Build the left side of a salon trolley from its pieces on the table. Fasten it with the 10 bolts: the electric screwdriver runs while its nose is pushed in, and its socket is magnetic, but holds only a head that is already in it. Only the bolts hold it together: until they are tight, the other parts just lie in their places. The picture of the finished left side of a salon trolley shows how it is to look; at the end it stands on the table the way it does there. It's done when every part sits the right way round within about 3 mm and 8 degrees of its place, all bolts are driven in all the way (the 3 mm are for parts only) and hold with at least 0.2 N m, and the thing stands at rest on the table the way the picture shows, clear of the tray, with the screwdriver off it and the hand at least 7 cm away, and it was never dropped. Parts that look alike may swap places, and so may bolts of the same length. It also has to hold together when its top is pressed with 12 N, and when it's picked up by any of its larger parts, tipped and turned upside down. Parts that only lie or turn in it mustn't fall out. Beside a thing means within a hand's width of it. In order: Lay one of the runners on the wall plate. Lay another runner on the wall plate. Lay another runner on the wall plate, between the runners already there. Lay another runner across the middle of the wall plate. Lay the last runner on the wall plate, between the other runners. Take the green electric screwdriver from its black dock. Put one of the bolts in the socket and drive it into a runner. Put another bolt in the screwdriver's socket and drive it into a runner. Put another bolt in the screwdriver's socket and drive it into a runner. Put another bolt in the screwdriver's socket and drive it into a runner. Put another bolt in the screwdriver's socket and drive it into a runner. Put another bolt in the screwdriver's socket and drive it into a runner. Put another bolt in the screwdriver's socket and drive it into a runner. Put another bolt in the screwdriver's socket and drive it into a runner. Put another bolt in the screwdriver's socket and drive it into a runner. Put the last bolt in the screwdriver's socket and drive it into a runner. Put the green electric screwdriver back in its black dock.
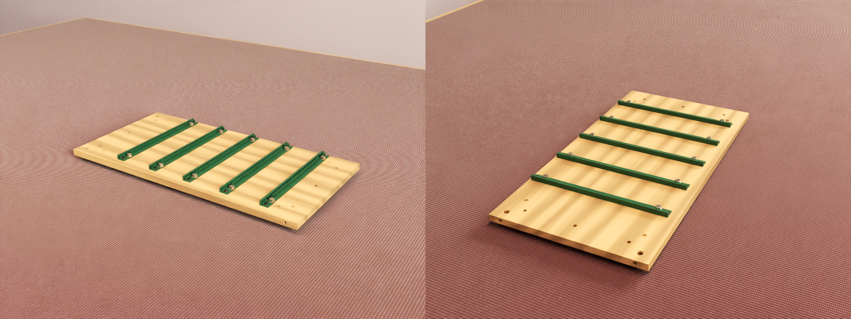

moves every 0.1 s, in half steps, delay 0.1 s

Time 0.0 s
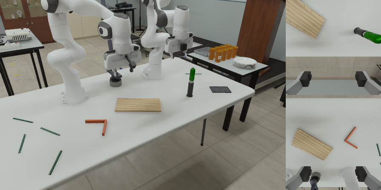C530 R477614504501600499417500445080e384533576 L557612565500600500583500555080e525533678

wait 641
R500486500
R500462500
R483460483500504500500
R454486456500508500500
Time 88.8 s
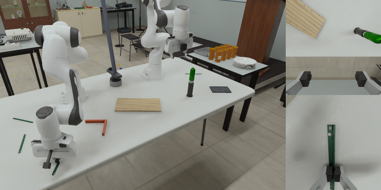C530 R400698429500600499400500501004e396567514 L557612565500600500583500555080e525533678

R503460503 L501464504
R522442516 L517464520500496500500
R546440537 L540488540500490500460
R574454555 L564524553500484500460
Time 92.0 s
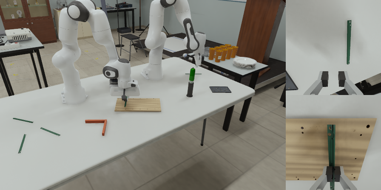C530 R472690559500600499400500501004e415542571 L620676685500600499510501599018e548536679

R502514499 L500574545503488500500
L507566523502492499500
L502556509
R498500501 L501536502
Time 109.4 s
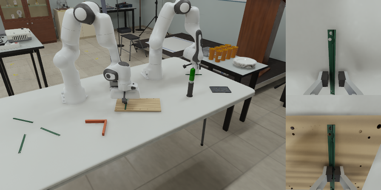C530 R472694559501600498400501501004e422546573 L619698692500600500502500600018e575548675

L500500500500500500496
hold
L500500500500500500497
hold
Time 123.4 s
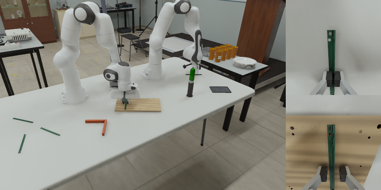C530 R472694559501600498400501501022e422546573 L619698692500600500502500600004e576548676

R499476498 L497474500
R495456491500498500500 L496450495500506500500
R488444465500492500500 L507436475502524499500
R478448437500484500496 L522440452500544500500
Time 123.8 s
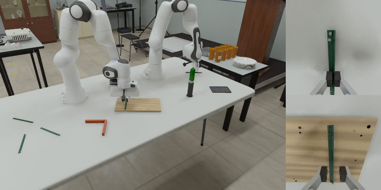C530 R471690558501600498400501500022e417543574 L618693692500600500504500600004e570544675

R478466413501480502500 L550456436500556500500
R480484401501478502500 L570476429500558500500
R481494395501478502500 L577490418500560500500
R477496393500478500500 L573494410500560500500
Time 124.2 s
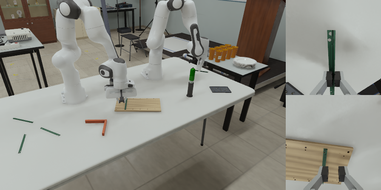C530 R467682540501600499401501484018e408539569 L629683678500600501544499590004e562541672

R468498398498478501500 L563496408499558498500
R459496403498478501500 L556496406499558498500
R451498407500478500500 L548492400499558498500
R447502408500480500500 L543490394500558500500
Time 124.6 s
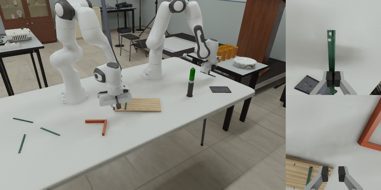C530 R459681519500600499406500467018e406540562 L642682658500600501578499563004e568544666

R437504412500480500500 L534492389499558498500
R428502417497478500500 L525498386497560500500
R420502426497478500500 L513498383497560500500
R417502434500478500500 L503500384500558500500
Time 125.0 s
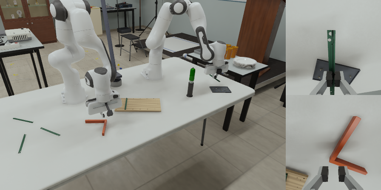C530 R445682501501600499412500452018e404540556 L648681635500600501597500524004e571547660

R414500440500480500500 L494500383499558498500
R409498444500480500500 L487504384497558500500
R404498451498478501500 L478500386497558500500
R398500456498478501500 L468500387500558500500
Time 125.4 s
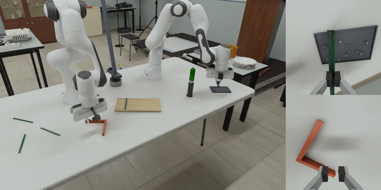C530 R429682490501600499420500440018e399540551 L647681614500600500599500486004e573551654

R393502465500478500500 L461500394500558500500
R390502476500480500500 L453502400500558500500
R389504488500480500500 L446498404497558500500
R390504495498478501500 L439498405498558501500
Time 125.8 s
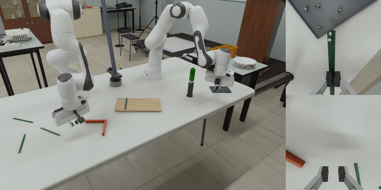C530 R407682482501600499431500428018e392540548 L639682591500600501584500446004e573553648

R392502504500478503500 L434498412500558500500
R394502512501478502500 L425500417500558500500
R396506524500480500500 L421502421497558500500
R404516530500480500500 L419500422498558501500
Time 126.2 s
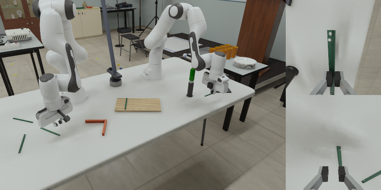C530 R381682483501600500446500416018e384539548 L623681571501600500549500413004e571555643

R427532516498484501500 L416500430500558500500
R452548499501488502500 L409500438500558500500
R478550493501494502500 L405498448498558501500
R496544495 L401496453498558501500
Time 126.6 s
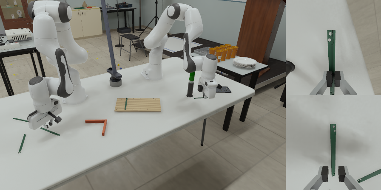C530 R367690486500600500456500410018e380542542 L605681557501600500508500400004e569555639

R504526499 L398498461500558500500
L393502465500558500500
L390504474500558500500
R500500500 L385502478500558503500
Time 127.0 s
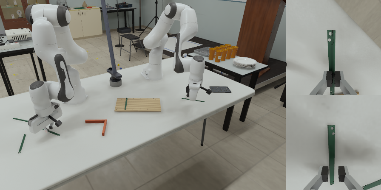C530 R367694486500600500456500410018e380545535 L583681549501600499465500406004e565555636

L386500487501558502500
L390498498500558500500
L390496510500558500500
L389498519501558502500
